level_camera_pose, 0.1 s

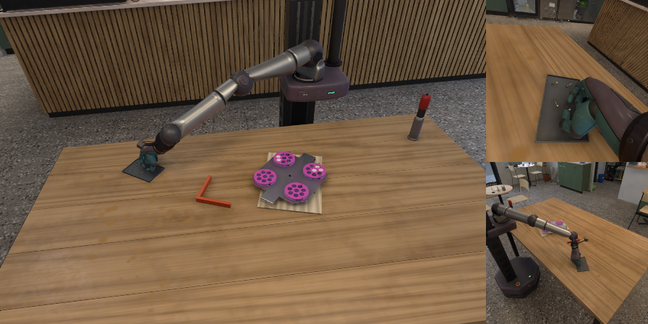R -437 878 1062, -25 94 -23, -68 0 74, 7, tips 17 31 106, 18 63 108, 6 43 74, -10 40 66, -21 39 59. Base. Camera 877, -3 62 78, 100 4 0
R391720515475594477432500574007t500500500i500500500m500500500r500500500l500500500 B500500500

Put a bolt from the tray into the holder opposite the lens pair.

Rm500500499
